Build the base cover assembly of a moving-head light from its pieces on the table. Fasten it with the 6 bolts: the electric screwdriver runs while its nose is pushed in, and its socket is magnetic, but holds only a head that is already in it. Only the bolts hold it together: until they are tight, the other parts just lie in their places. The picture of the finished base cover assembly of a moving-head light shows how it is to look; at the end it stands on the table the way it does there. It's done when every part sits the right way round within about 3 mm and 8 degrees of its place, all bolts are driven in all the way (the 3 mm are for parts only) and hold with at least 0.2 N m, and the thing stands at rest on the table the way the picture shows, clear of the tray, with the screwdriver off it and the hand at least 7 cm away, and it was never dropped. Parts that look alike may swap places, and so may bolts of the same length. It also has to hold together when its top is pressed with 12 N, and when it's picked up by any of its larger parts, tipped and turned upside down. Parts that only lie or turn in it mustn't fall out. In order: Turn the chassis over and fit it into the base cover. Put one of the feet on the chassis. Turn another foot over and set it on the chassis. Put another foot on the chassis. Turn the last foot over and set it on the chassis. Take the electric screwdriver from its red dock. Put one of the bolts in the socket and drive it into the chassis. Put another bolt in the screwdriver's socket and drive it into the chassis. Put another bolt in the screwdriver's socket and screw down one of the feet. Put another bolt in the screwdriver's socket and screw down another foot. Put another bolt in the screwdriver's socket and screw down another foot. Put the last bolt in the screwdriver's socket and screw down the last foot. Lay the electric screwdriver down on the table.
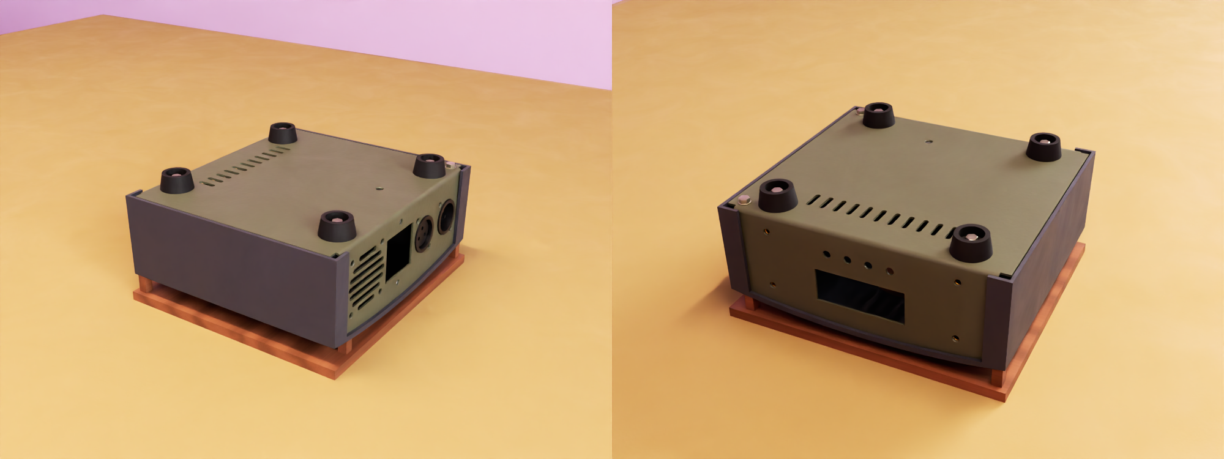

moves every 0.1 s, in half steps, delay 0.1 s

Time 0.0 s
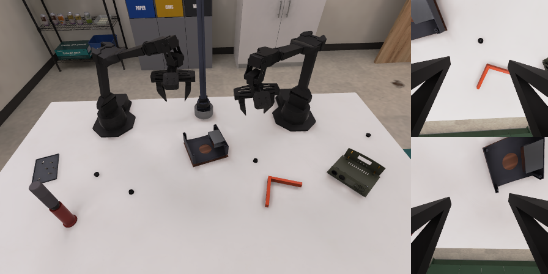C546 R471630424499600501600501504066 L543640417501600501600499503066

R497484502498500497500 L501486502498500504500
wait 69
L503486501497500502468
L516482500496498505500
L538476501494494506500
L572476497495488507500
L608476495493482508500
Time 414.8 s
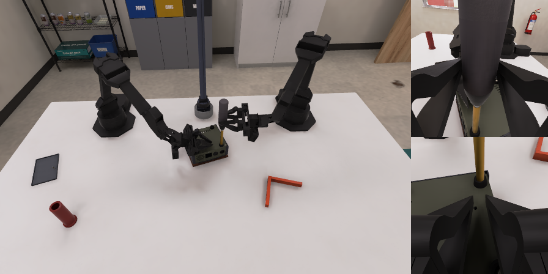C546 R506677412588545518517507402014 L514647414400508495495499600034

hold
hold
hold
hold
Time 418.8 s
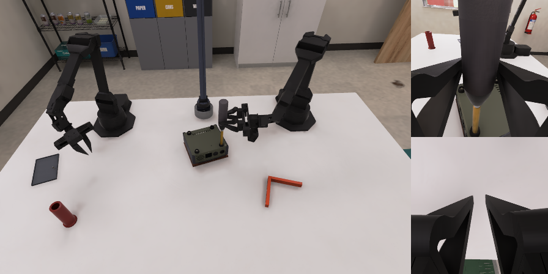C546 R377681401533593485576483563014 L514648414400509496495499600034

R336518485492444537500
R336518485496444537500
R341520486500442535500
R353524491502446531500
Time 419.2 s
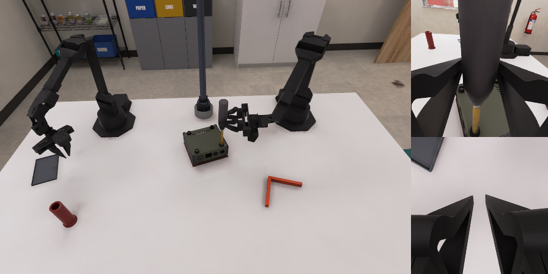C546 R353684399518598489553499585014 L514648414400509496495499600034

R369530493506452526500
R397532495505466520500
R428534496505478513500
R459534496
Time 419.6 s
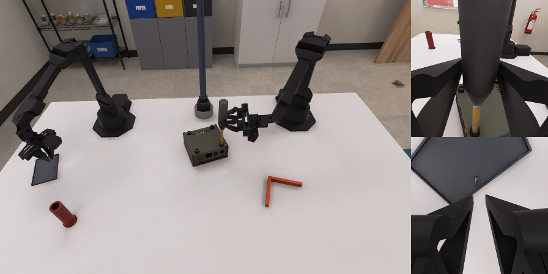C546 R335690399508600496530501595014 L514648414400509496495499600034

R478536499
R490528499
R496520500
R498512501
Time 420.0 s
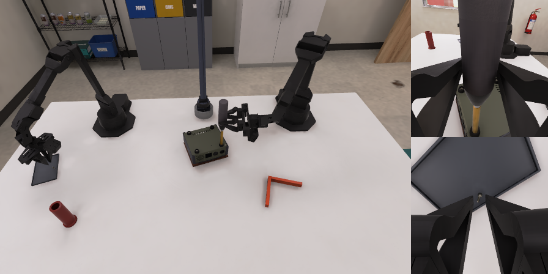C546 R332695399506600497527501596014 L514648414400509496495499600034

hold
hold
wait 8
R498504501500498500500 L501496497497500502500
R500508500500494500500 L500484500
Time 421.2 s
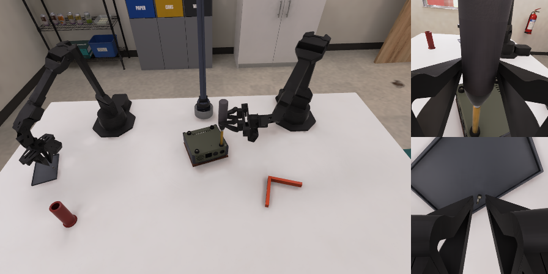C546 R332696399506600497528501596014 L514648414400509496496499600034

R501516497500488500500 L500466500494498506500
R502522496501484502500 L501446502490498511500
R502526496501484502500 L501434502
R501524497 L501428502
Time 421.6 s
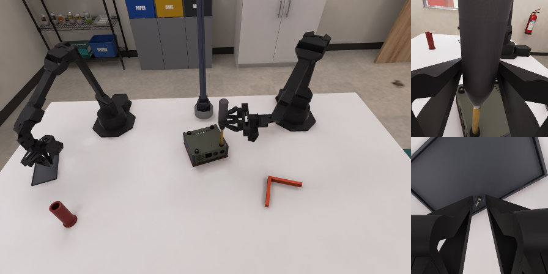C546 R332698399506600498522501598014 L514647414400508495495499600034

R499520498 L501416502488500512500
R499516498498498501497 L502404503488500512500
R500510500 L504402502
R500506500498500501497 L504412502
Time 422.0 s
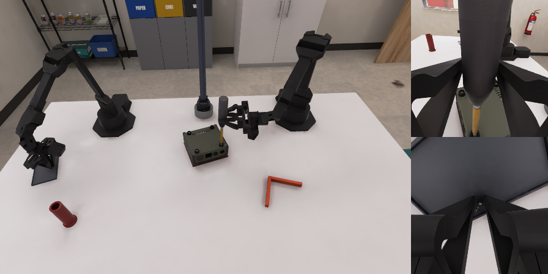C546 R332701399505600498519501598011 L514643414400508496496499600034

L504422502
R500502500500500500497
hold
hold
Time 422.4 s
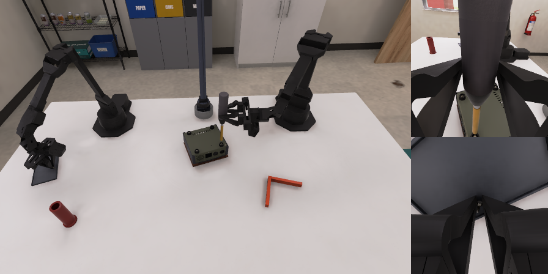C546 R332702399505600498519501598006 L514639414400508496496500600034

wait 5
R500502500500500500507
hold
hold
hold
R497500499
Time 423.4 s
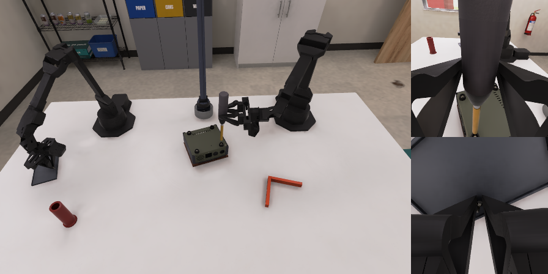C546 R332702399505600498519501598006 L514639414400508496496500600034

R491496496
R484494493
R478492490498500501500
R475490489
R480490489
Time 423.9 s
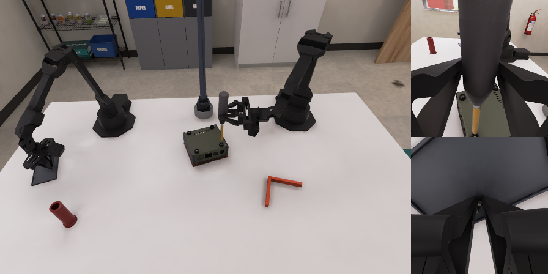C546 R330702399505600498519501598006 L514639414400508496496500600034

R483490491
hold
R492492493498500501514
R492494493498500501508
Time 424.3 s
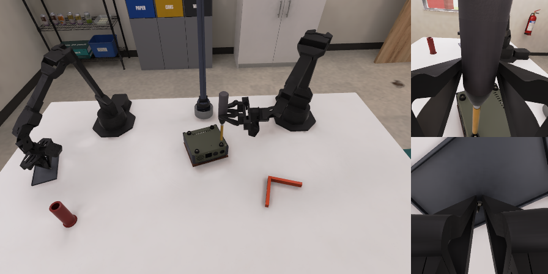C546 R329701398505600498519501598007 L514639414400507496496500600034

hold
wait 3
R493484492497500502500
R492468491493500504500
R495450487491500505500
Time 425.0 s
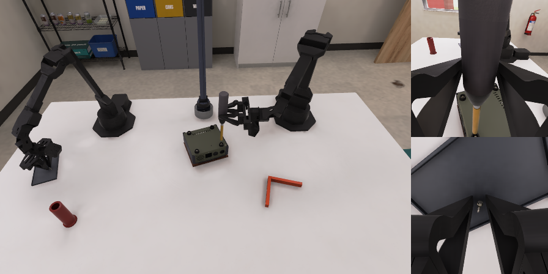C546 R328701398505600498519501598014 L514639414400507496496500600034

R498430485491502505500
R504416484490508506500
R512414484490512503500
R515432486490514503500
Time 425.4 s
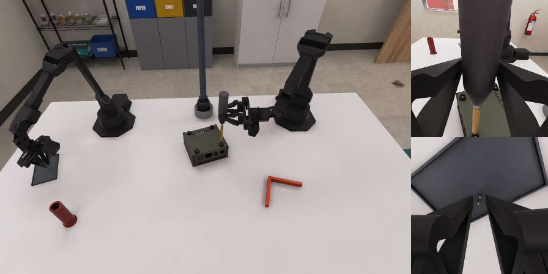C546 R329696398506600498521501598014 L514639414400507496496500600034

R513458490
R508488493495506503500
R503514498498504501500
R502524499500502500500
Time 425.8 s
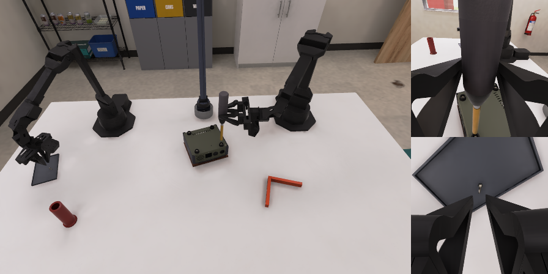C546 R331693397506600497526502596014 L514639414400507496496500600034

R502524499
hold
hold
hold
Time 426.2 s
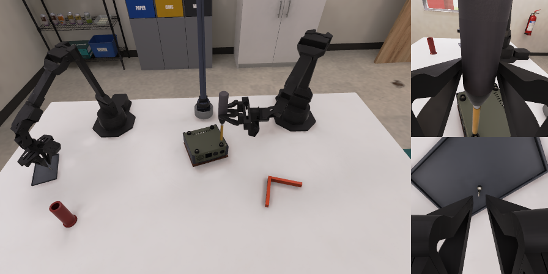C546 R331696398506600497527501596014 L514639414400507496496500600034

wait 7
R501502497500502500500
R501506497500508500500
R501512497500514500500
R501518497501520502500
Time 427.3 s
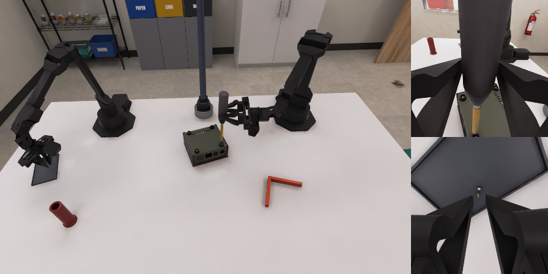C546 R331696398506600497529501596014 L514639414400507496496500600034

R502524496501520502500
R502524496501516502500
R501522497500510500500
R502516499
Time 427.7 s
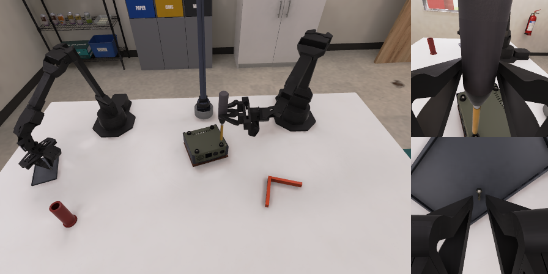C546 R332700397505600498538500592014 L514639414400507496496500600034

R500510500
R500506500500502500500
hold
hold
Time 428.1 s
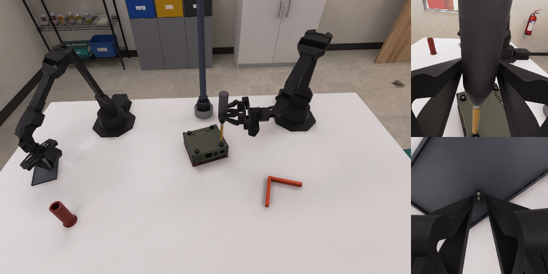C546 R332701397506600498539500592014 L514639414400507496496501600034

R499500498500502500497 L504452502
hold
R499498498498502501497
hold
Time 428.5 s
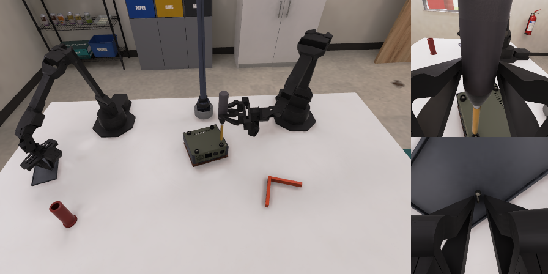C546 R332702398506600498540499592008 L514639414400507496496501600034

R499498498498500501497
hold
hold
hold
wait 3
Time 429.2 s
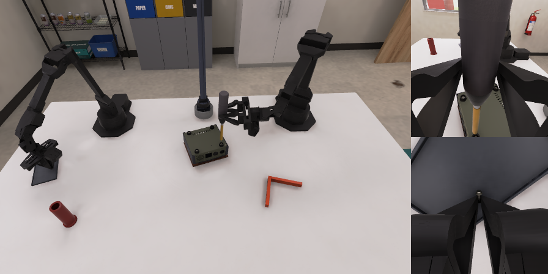C546 R332702398506600498540499592003 L514638414400507496496501600034

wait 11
R500488496
R498466492495500503500
R506444490494504501500
R524428490492510498500
R550418490489520493500
R583422488488532484497
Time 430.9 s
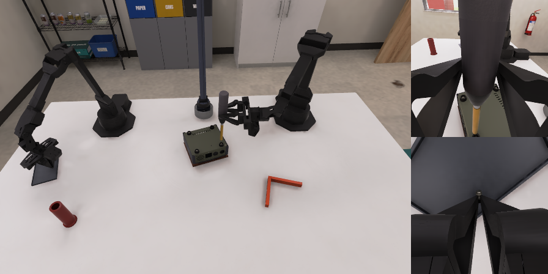C546 R333699398507600499542498591003 L514638414400507496496501600034

R615430491490542476500
R637436492492548467500
R648438492496550465507
R653442492498550462500
